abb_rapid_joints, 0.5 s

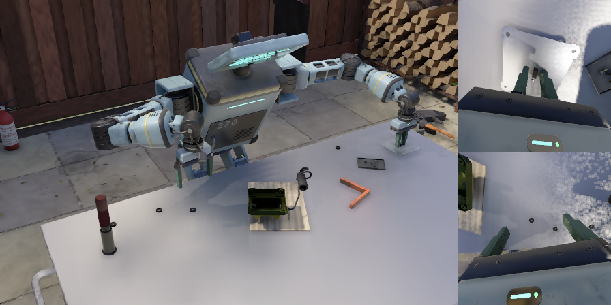R joints 125 72 -78 126 101 -102 48, 398 -330 202, -1 0 -100, 13 -99 0, 110. L joints 116 93 -99 81 -88 77 -12, 368 681 43, 0 0 -100, 1 -100 0, 24. Torso joints 354. Base. Camera 1717 -903 1170, -75 40 -52, 48 88 0
T_ROB_R: MoveAbsJ [125.2,71.8,-78.5,126.0,100.6,-102.0,47.6], vmax, fine, tool0;
T_ROB_R: g_MoveTo 110.0;
T_ROB_L: MoveAbsJ [116.5,93.3,-99.1,81.0,-87.7,76.7,-12.1], vmax, fine, tool0;
T_ROB_L: g_MoveTo 24.0;
Set_torso [354.3];
Set_base [0.0,0.0,0.0];

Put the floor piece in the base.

T_ROB_L: MoveAbsJ [116.7,93.5,-98.7,81.5,-87.9,77.3,-11.8], vmax, fine, tool0;
T_ROB_L: g_MoveTo 0.0;
Set_base [-0.2,0.2,0.0];
